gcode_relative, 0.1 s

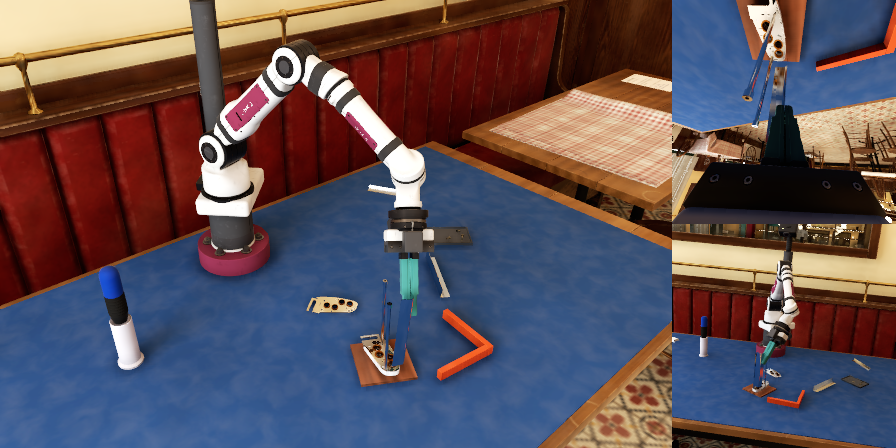R 408 -348 152, 6 -56 -83, 98 18 -5, 0. Camera 354 -1134 804, -8 85 -52, 100 9 0

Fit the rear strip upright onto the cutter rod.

G91 G1 X-0.9 Y0.5 Z-1.2 A0.0 B0.0 C0.0 S0.5
